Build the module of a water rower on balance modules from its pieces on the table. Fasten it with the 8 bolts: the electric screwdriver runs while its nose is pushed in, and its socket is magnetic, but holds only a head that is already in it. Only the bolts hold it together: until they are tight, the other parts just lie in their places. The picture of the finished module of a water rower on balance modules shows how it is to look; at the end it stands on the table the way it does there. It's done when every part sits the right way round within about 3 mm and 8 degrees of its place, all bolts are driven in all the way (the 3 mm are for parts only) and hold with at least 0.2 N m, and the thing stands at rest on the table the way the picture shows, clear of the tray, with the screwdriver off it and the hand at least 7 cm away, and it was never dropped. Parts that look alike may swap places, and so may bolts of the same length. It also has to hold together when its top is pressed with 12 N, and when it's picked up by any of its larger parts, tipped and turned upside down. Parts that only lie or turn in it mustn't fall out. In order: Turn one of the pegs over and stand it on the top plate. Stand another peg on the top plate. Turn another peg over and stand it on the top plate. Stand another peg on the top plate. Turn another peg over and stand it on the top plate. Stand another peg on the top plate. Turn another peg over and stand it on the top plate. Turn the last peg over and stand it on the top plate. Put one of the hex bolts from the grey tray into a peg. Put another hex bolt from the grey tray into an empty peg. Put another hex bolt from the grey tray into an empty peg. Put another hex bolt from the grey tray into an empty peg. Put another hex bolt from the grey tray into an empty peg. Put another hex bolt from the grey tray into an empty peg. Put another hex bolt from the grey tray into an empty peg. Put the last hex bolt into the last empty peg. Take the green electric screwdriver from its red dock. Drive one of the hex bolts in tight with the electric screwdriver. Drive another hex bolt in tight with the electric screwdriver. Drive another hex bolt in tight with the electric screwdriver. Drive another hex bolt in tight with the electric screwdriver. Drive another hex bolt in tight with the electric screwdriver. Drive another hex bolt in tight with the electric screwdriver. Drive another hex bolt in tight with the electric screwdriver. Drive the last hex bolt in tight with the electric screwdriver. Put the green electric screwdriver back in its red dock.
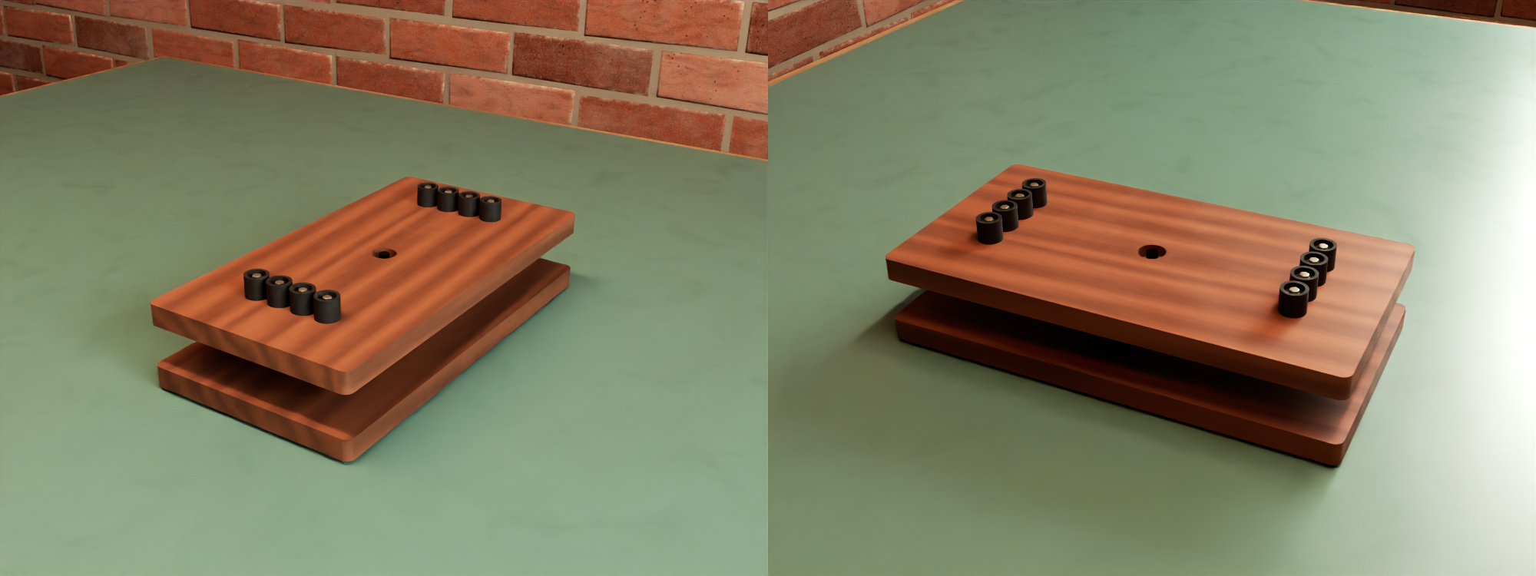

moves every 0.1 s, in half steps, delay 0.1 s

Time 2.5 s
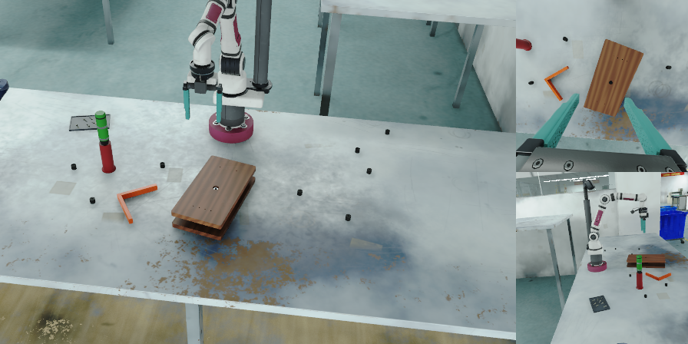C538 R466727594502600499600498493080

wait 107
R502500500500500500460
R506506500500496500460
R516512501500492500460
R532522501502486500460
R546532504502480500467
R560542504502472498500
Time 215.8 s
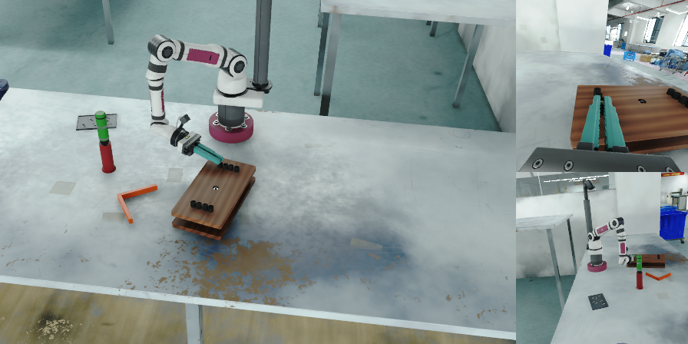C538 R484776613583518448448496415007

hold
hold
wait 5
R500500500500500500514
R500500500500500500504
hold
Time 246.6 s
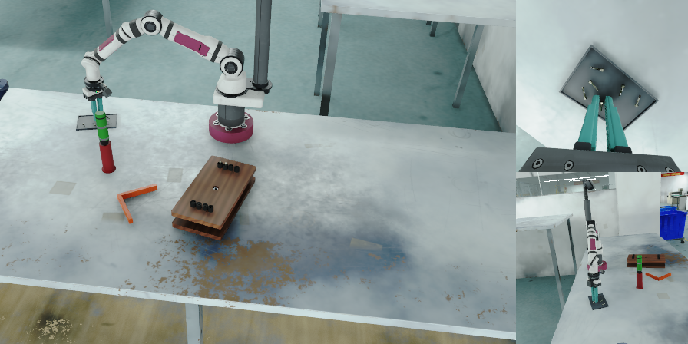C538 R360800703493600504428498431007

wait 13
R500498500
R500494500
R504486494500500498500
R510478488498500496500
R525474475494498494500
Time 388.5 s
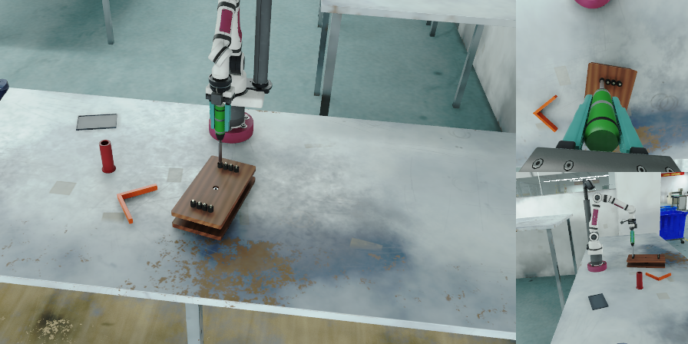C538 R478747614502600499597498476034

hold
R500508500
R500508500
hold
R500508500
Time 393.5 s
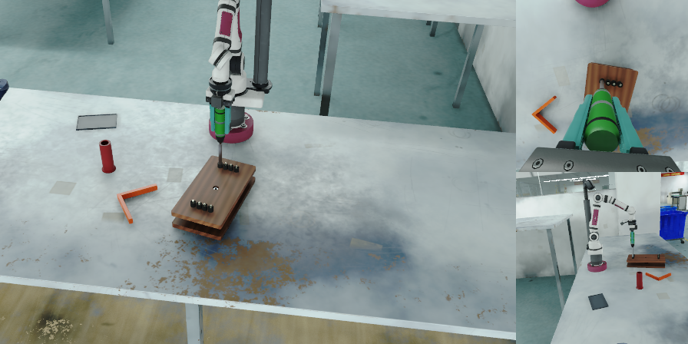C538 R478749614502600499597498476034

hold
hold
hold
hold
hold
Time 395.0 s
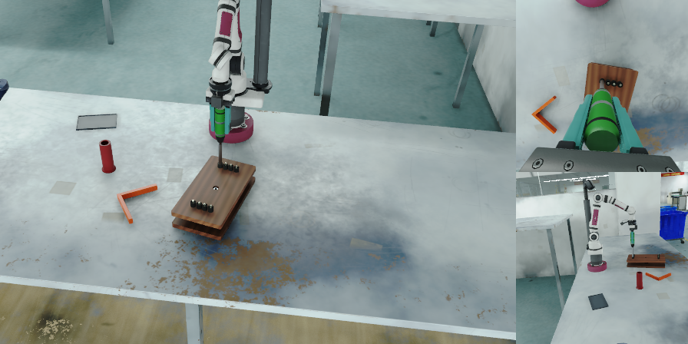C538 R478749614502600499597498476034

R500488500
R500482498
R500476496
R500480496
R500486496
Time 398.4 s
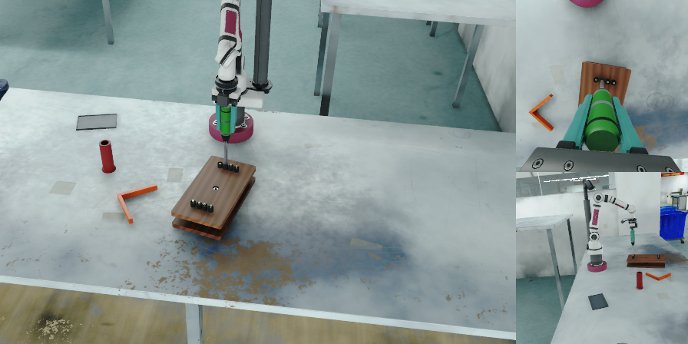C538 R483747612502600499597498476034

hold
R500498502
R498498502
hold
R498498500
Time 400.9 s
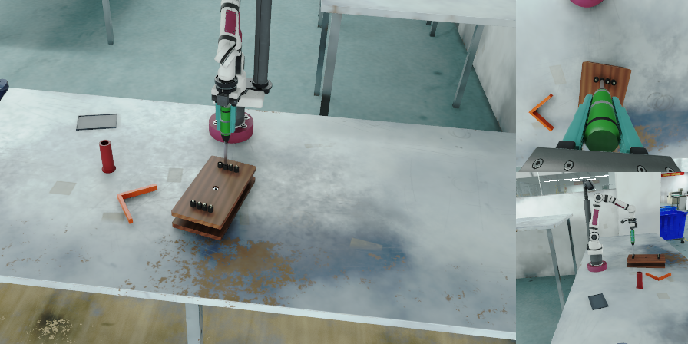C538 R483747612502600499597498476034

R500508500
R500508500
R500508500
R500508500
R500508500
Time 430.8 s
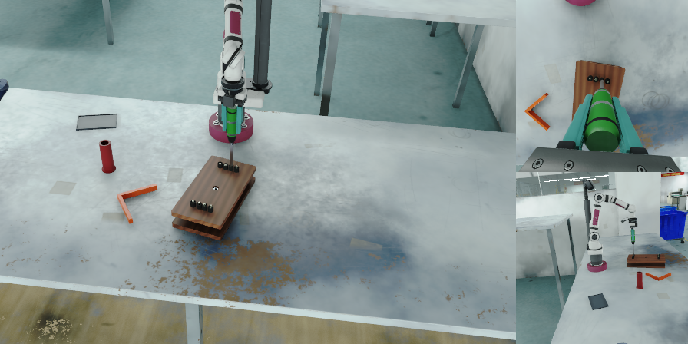C538 R487747610502600498597498476034

R498500502
R498498500
R498498498
hold
hold
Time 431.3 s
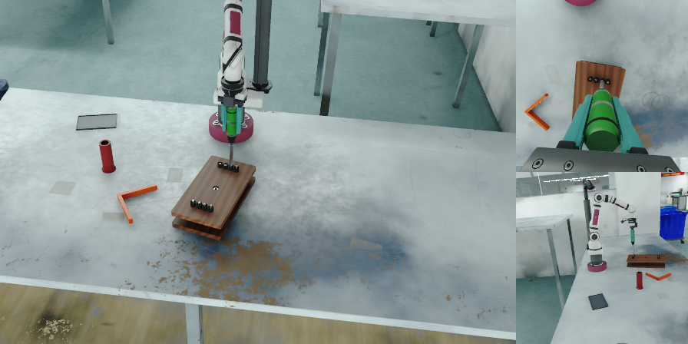C538 R487747611502600498597498476034

hold
hold
hold
hold
hold
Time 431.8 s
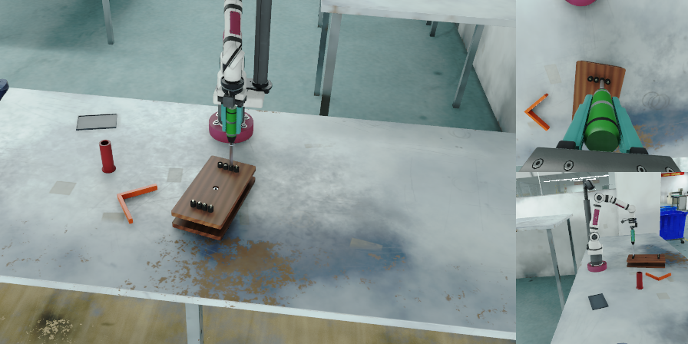C538 R487747611502600499597498476034

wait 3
R500500500
R500502500
R500504500
R500506500
R500508500
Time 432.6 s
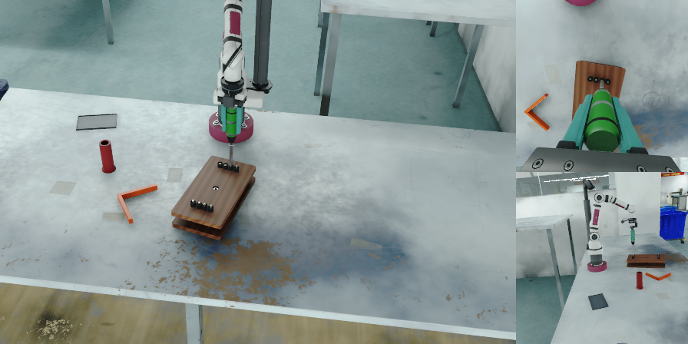C538 R487747611502600499597498476034

R500510500
hold
R500508500
hold
R500508500
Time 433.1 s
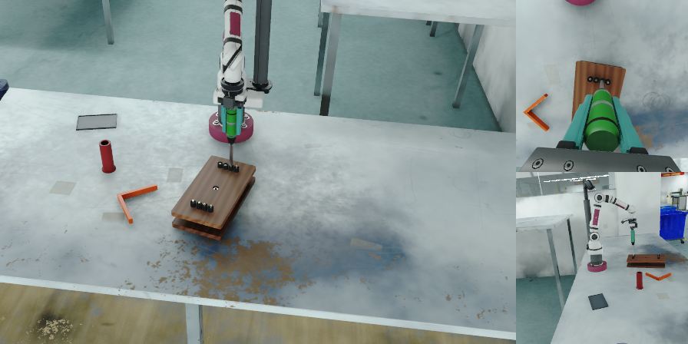C538 R487748611502600499597498476034

hold
R500508500
hold
hold
hold
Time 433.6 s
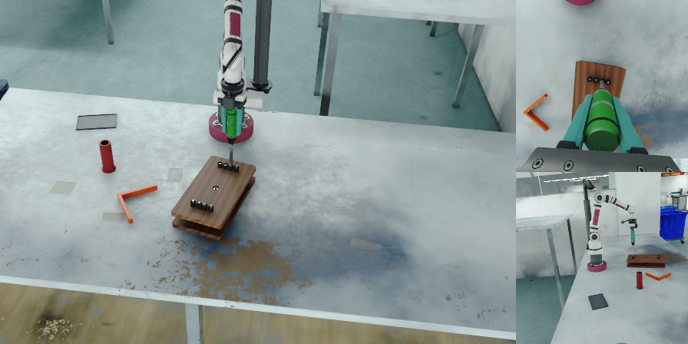C538 R487748611502600499597498476034

R500508500
hold
hold
hold
hold
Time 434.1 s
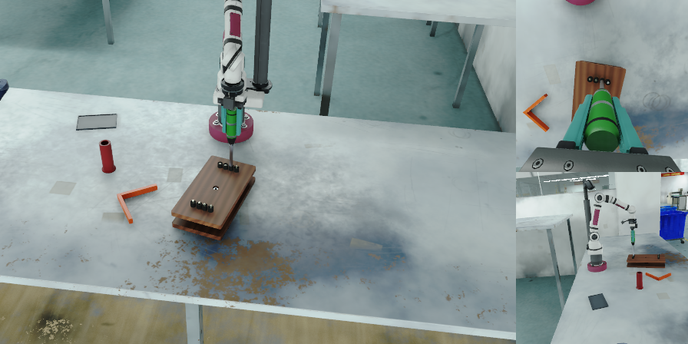C538 R487748611502600499597498476034

hold
hold
hold
hold
hold
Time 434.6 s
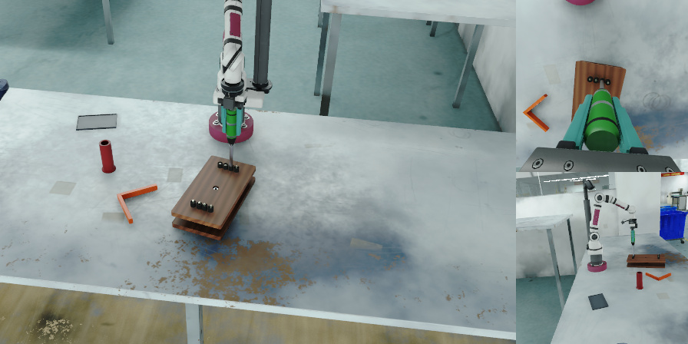C538 R487749611502600499597498476034

hold
R500508500
hold
hold
hold
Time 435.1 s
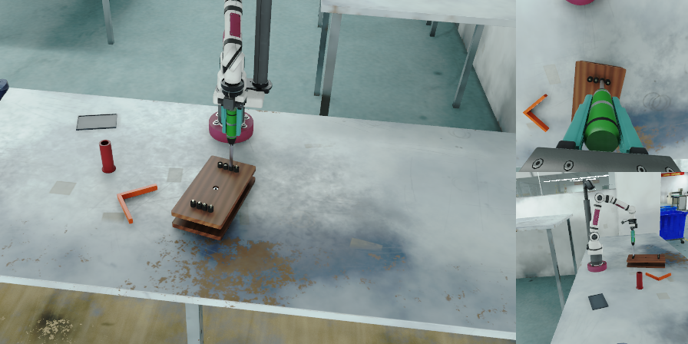C538 R487749611502600499597498476034

hold
hold
R500508500
hold
hold
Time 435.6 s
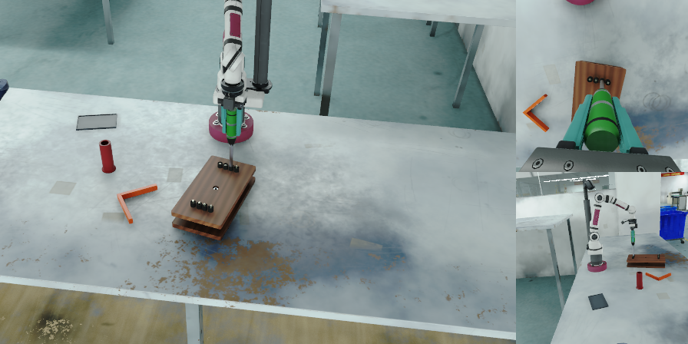C538 R487749611502600499597498476034

hold
hold
R500508500
hold
hold
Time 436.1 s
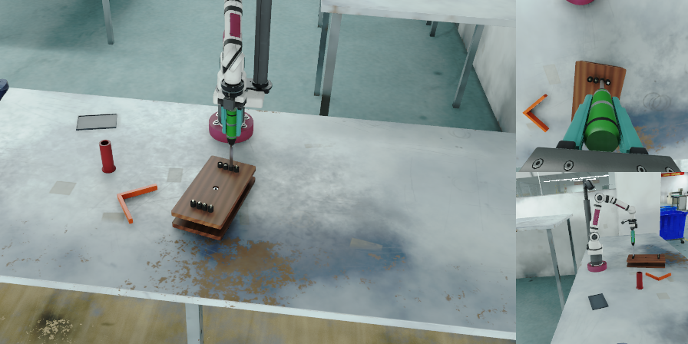C538 R487749611502600499597498476034

hold
hold
R500508500
hold
hold
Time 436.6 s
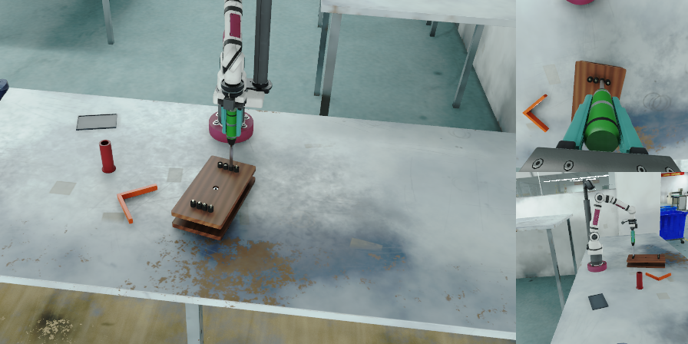C538 R487749611502600499597498476034

R500508500
hold
hold
R500508500
hold
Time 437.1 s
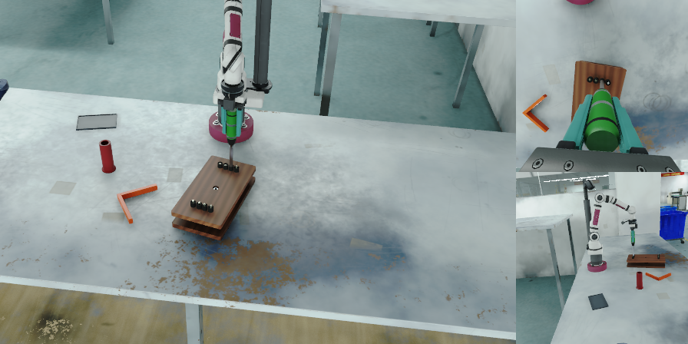C538 R487749611502600499597498476034

R500508500
hold
hold
hold
hold
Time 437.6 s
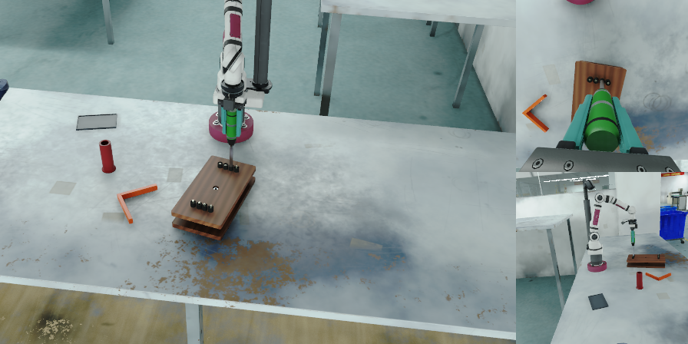C538 R487750611502600499597498476034

hold
hold
hold
hold
hold
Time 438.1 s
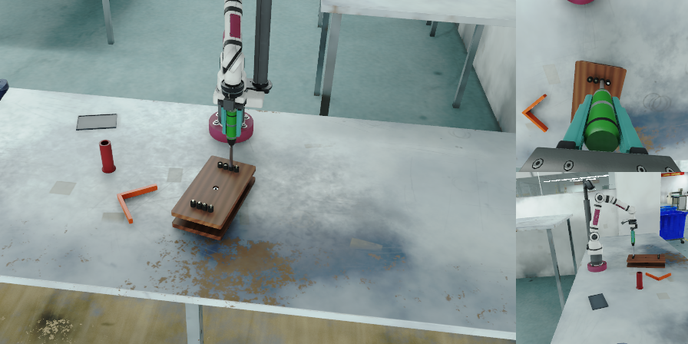C538 R487750611502600499597498476034

hold
hold
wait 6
R500502500
R500498500
R500494500
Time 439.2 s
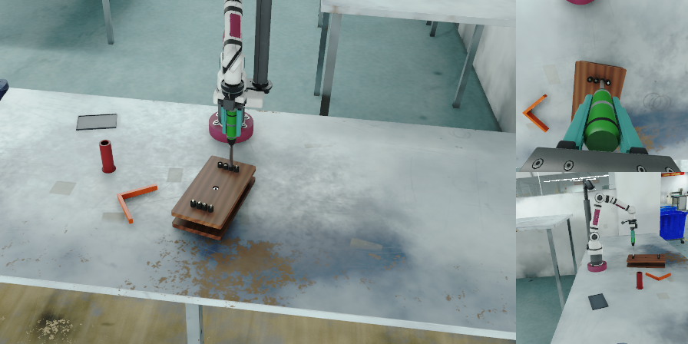C538 R487749611502600499597498476034

R500488500
R500482498
R500476496
R500480496
R500486496
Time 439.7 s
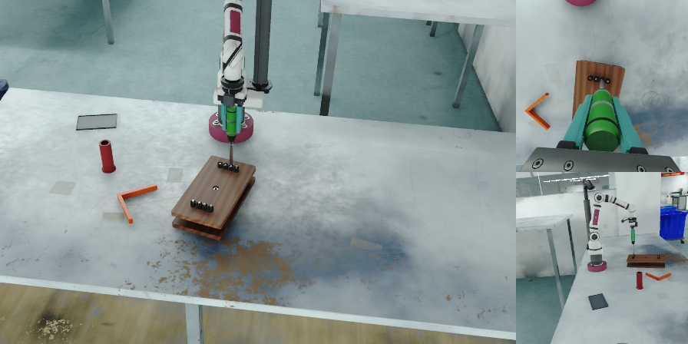C538 R487745610502600499597498476034

R500492496
R500496498
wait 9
R502498500
R504498498
R508500498
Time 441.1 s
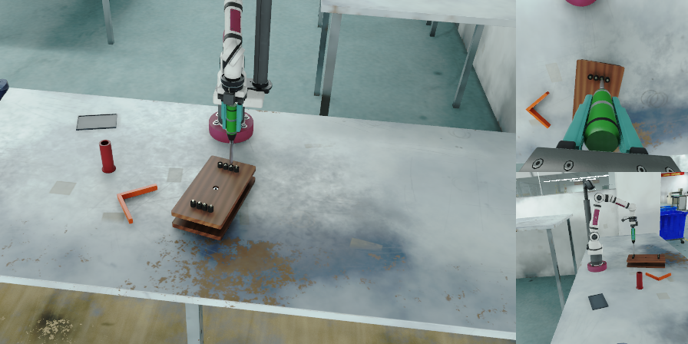C538 R487744610502600499597498476034

R512502498
R516504499
R516504499
R514506499
R510506500
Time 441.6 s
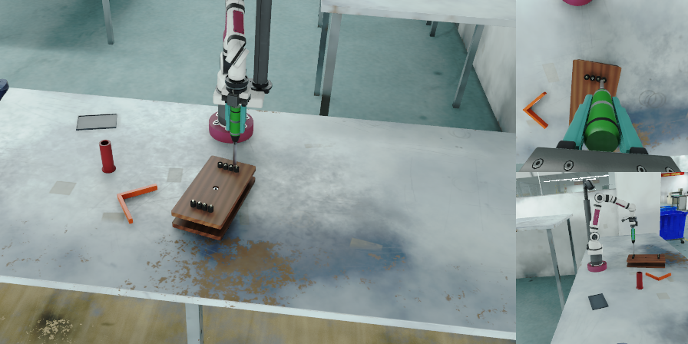C538 R490745609502600499597498476034

R504506500
hold
R500502500
hold
hold
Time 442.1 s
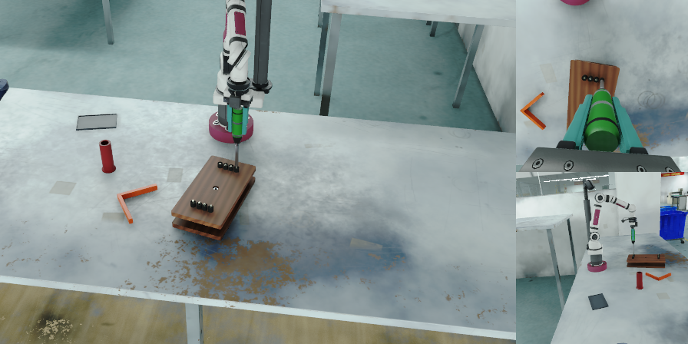C538 R492746609502600499597498476034

R498504500
R498504498
hold
R500502498
R502502500
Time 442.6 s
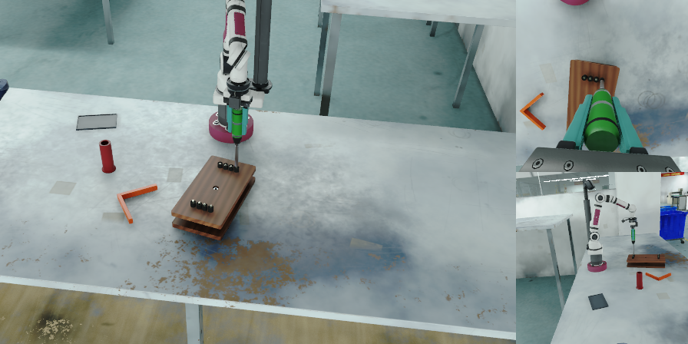C538 R492747609502600499597498476034

R504502500
R502502502
R500502504
hold
R498500502
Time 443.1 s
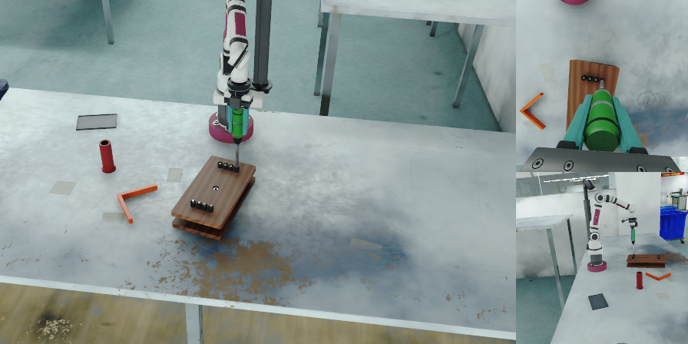C538 R492747609502600498597498476034

hold
R498500500
R498500498
R498498498
R500498498
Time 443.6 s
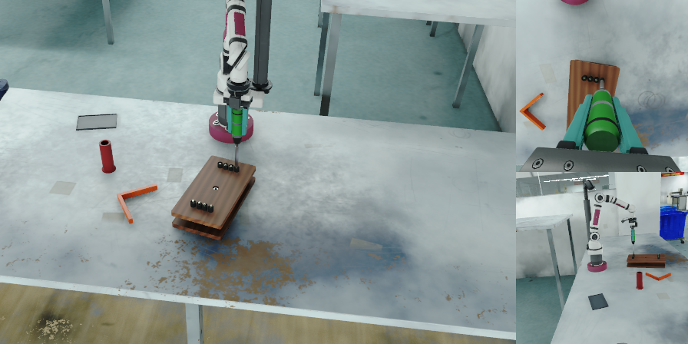C538 R492747609502600498597497476034

R502498500
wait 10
R500500500
R500502500
R500504500
R500506500
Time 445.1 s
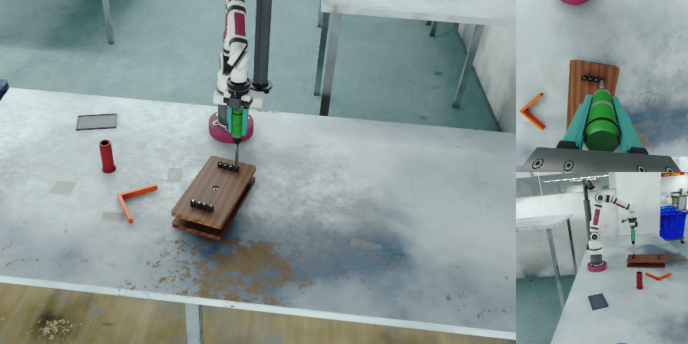C538 R492747609502600499597498476034

R500508500
R500510500
hold
R500508500
hold
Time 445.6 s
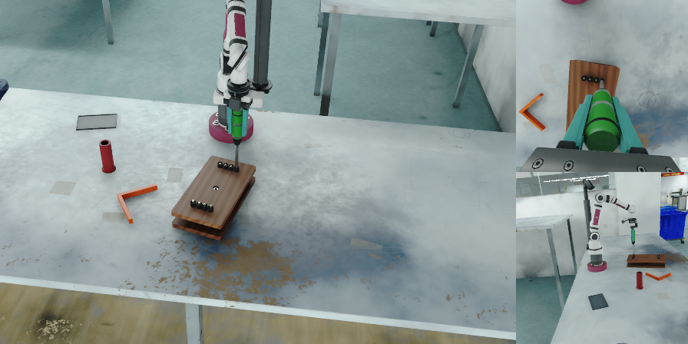C538 R492748609502600499597498476034

R500508500
hold
R500508500
hold
hold
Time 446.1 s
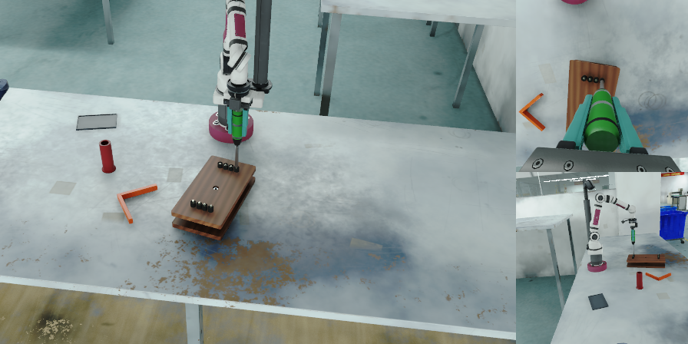C538 R492748609502600499597498476034

R500508500
hold
hold
hold
hold
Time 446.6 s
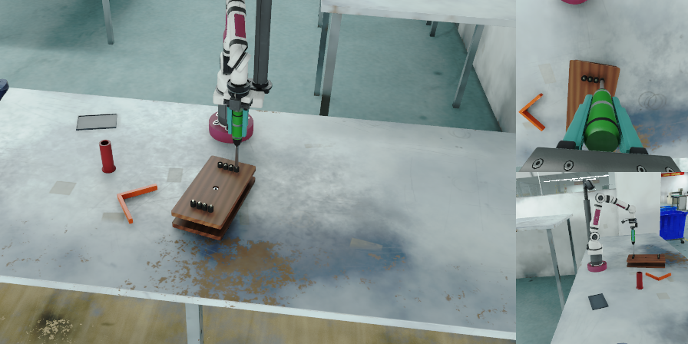C538 R492748609502600499597498476034

hold
hold
hold
hold
hold
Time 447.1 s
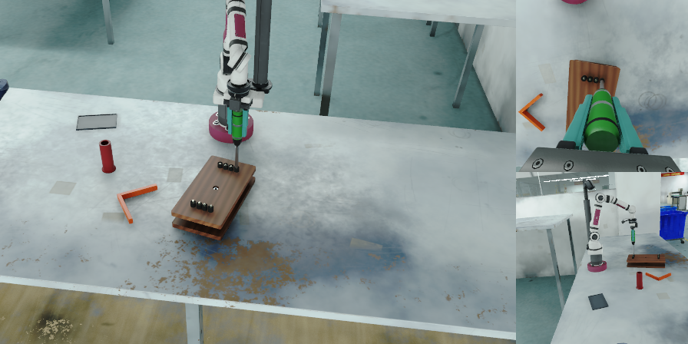C538 R492748609502600499597498476034

hold
R500508500
hold
hold
hold
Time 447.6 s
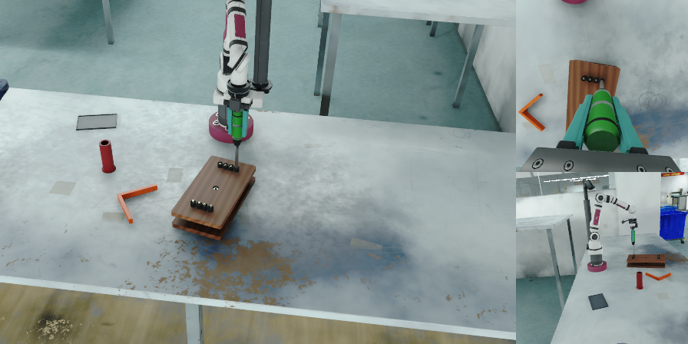C538 R492749609502600499597498476034

hold
hold
R500508500
hold
hold
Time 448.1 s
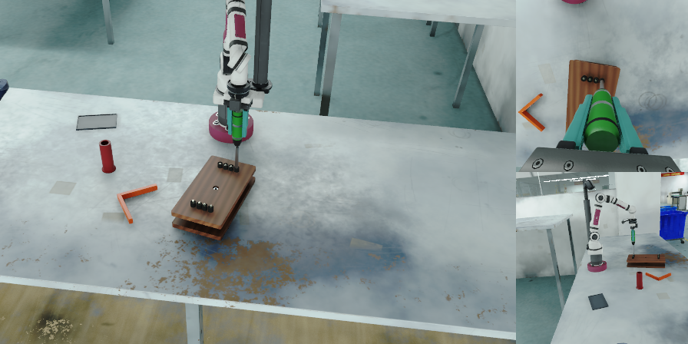C538 R492749609502600499597498476034

hold
hold
hold
R500508500
hold
